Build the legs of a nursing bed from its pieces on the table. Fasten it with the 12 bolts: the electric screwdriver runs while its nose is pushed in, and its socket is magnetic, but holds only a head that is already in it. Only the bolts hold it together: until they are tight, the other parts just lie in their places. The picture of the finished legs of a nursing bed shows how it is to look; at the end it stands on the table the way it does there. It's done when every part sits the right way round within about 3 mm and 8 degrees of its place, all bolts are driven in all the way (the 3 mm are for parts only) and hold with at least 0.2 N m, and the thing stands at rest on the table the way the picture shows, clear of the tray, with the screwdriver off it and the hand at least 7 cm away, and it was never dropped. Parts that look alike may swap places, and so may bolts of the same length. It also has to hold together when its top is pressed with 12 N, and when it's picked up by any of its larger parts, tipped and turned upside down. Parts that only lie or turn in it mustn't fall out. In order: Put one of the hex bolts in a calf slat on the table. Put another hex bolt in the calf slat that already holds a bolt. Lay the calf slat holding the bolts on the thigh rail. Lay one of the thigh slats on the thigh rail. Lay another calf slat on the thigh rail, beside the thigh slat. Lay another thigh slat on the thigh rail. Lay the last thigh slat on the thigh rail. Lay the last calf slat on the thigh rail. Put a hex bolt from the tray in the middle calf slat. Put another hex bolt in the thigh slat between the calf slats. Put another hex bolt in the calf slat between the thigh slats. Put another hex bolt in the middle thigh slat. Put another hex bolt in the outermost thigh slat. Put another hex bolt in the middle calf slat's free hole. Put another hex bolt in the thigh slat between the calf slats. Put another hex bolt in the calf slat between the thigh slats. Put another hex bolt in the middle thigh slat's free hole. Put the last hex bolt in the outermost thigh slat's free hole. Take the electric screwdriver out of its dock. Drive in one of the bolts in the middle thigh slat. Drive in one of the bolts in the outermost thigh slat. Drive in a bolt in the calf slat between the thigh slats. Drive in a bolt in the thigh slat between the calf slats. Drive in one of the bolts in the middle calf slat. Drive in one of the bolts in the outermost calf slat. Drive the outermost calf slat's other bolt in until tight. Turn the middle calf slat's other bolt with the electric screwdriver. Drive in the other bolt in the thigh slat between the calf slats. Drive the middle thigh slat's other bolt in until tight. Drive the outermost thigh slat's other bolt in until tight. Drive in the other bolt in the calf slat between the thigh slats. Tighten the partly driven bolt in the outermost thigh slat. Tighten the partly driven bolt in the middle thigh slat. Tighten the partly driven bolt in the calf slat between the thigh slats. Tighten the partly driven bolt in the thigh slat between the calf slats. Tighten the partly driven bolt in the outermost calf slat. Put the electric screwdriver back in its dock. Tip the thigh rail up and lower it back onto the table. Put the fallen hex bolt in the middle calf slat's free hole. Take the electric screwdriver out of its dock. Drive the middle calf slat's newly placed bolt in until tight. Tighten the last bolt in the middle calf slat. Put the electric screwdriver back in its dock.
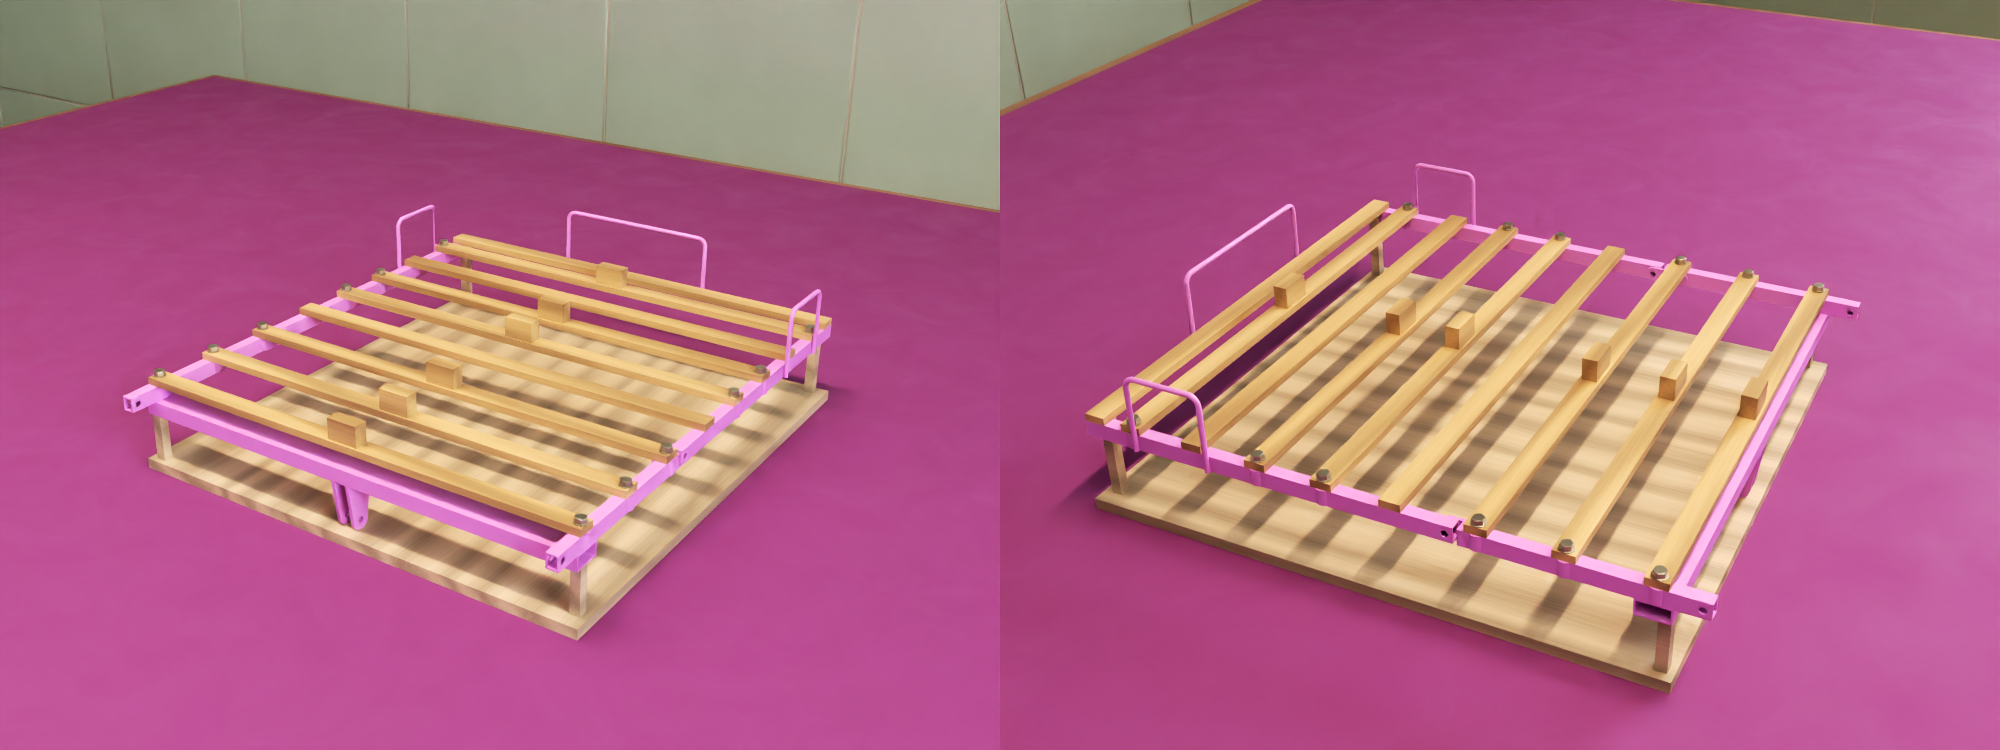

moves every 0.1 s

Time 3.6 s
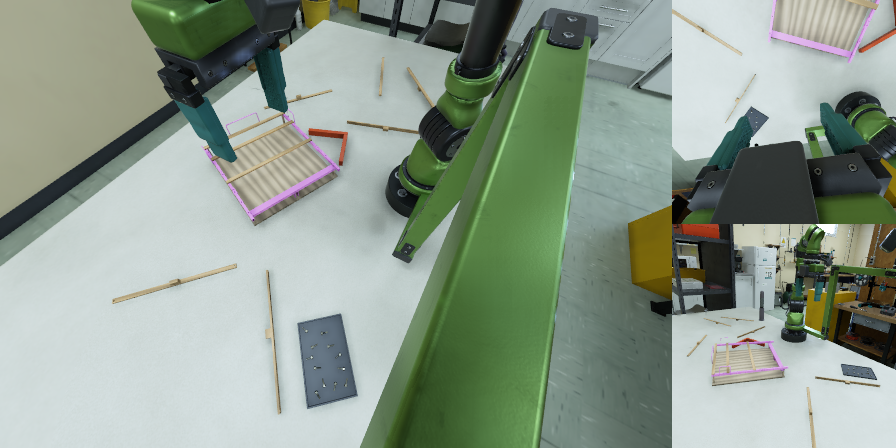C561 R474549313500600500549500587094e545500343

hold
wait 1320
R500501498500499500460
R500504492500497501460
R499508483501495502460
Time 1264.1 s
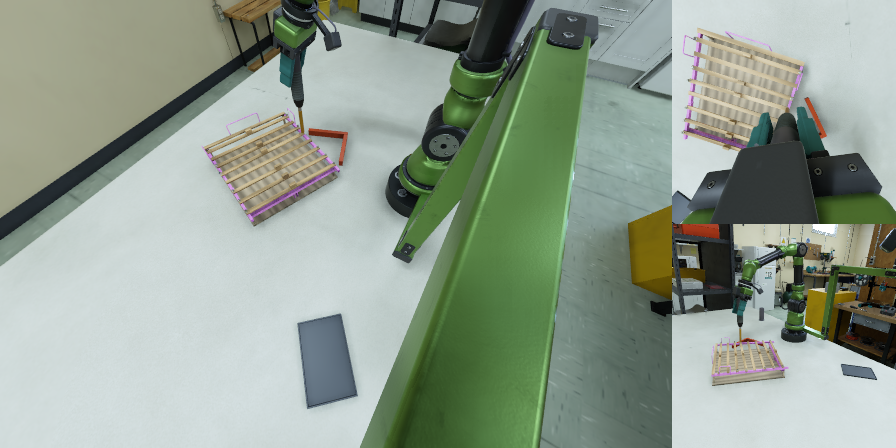C561 R472579397470595514543500590035e552500351

R500497499
R500495499
R499492501
R497492504
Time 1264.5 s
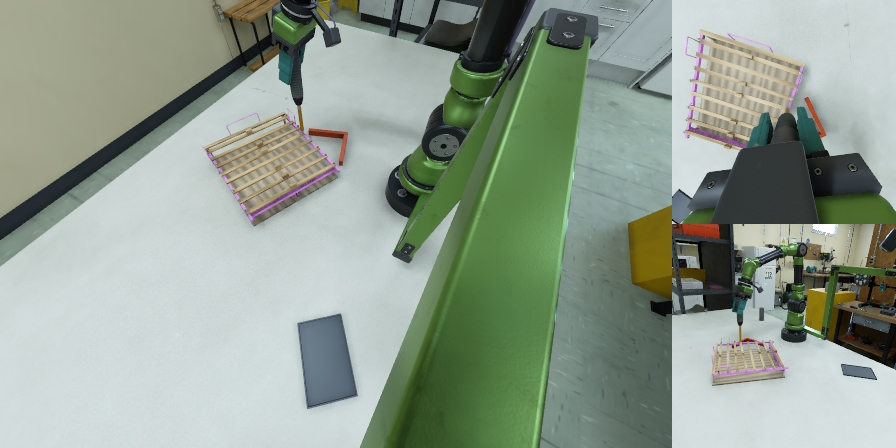C561 R472578397471595514543500590035e552499351

R496495506
hold
hold
hold
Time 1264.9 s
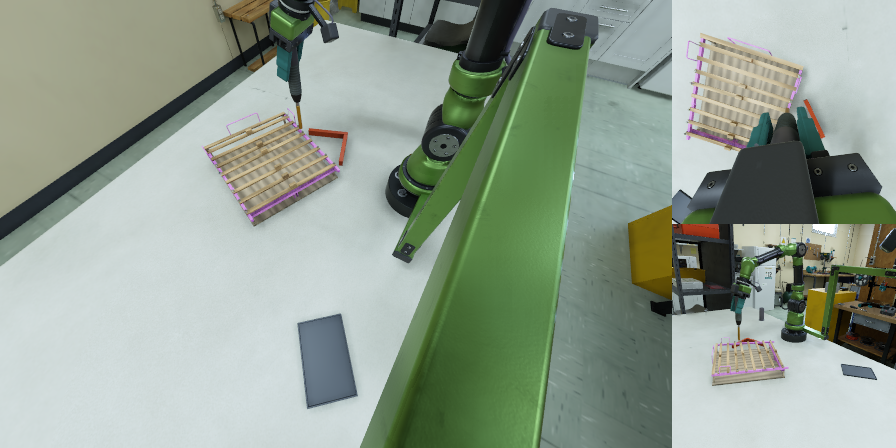C561 R471577399471595514543500590035e551500351

hold
hold
hold
hold
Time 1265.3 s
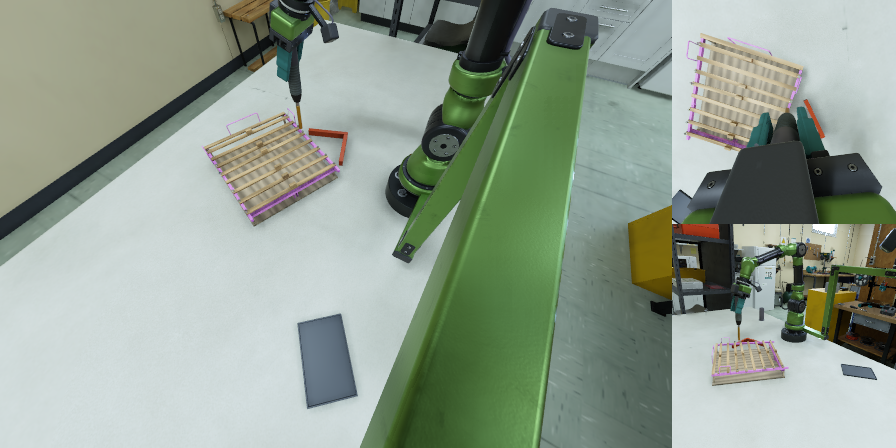C561 R471577399471595514543500590035e551500351

hold
hold
hold
hold
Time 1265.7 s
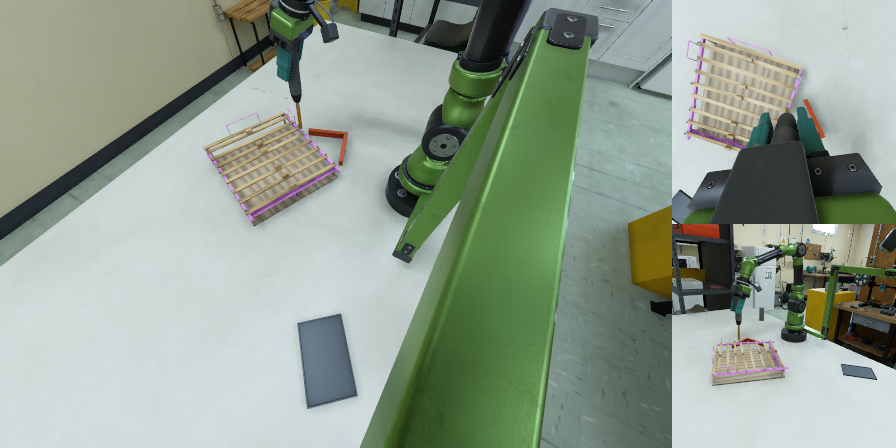C561 R471577399471595514543500590035e551500351

hold
hold
hold
hold
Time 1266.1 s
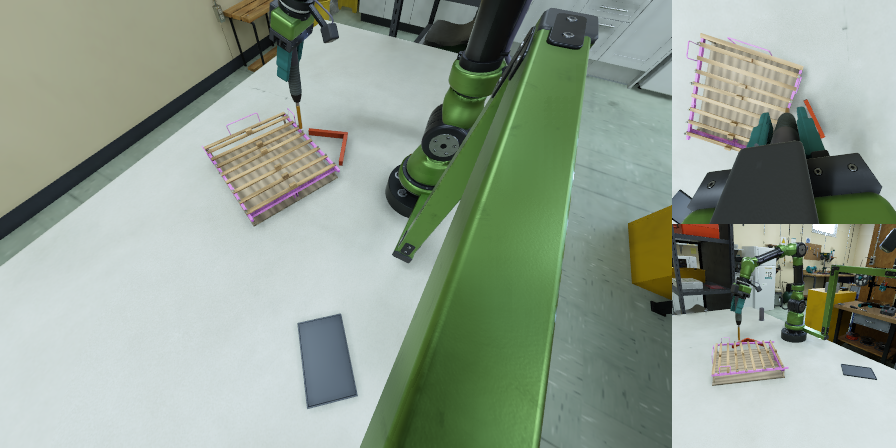C561 R471577399471595514543500590035e551500351

hold
hold
hold
hold
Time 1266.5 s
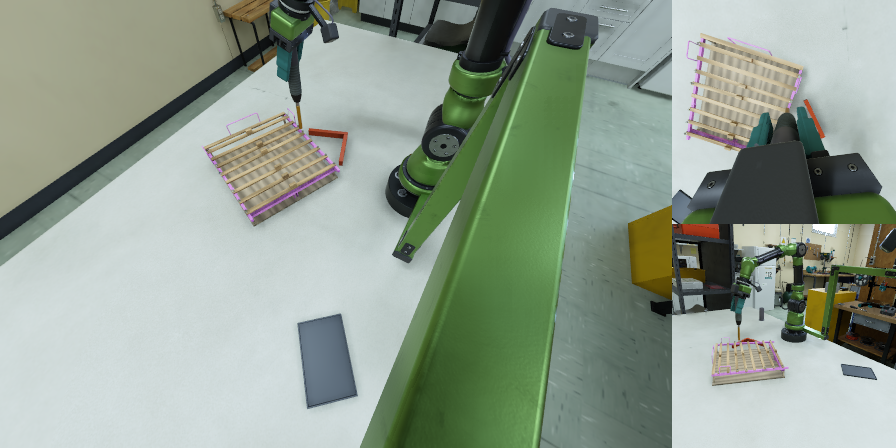C561 R471577399471595514543500590035e551500351

hold
hold
hold
hold
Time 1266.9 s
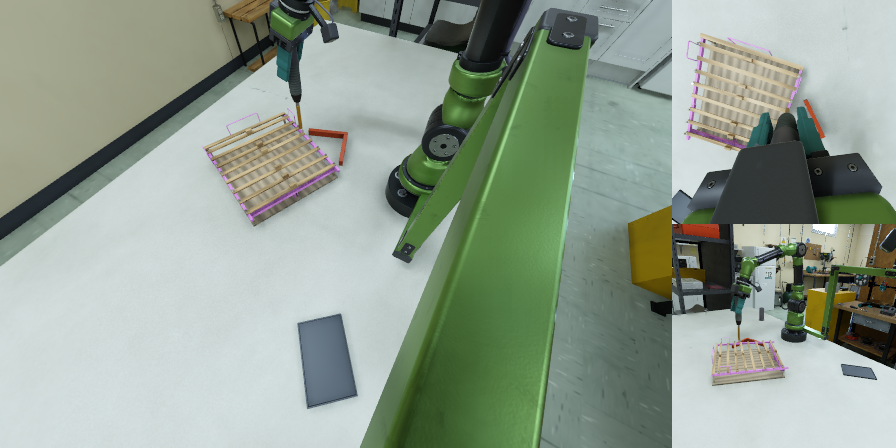C561 R471577399471595514543500590035e551500351

hold
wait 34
R500498500
hold
R501498499501499500500
